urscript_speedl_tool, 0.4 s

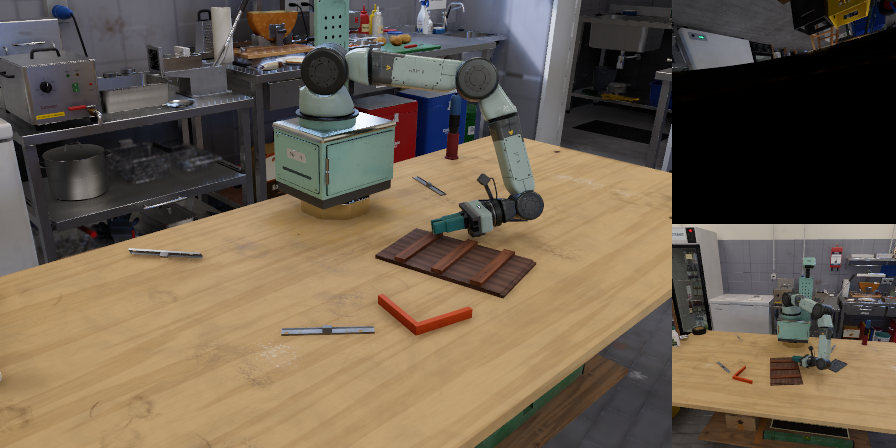R 247 608 1397, -97 18 -16, 17 0 -99, 6. Camera 647, 0 40 92, 100 0 0

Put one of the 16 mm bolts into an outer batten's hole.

speedl(in_tool([-0.001, -0.001, -0.002, -0.01, 0.00, 0.00]), a=5)
rq_move(211)
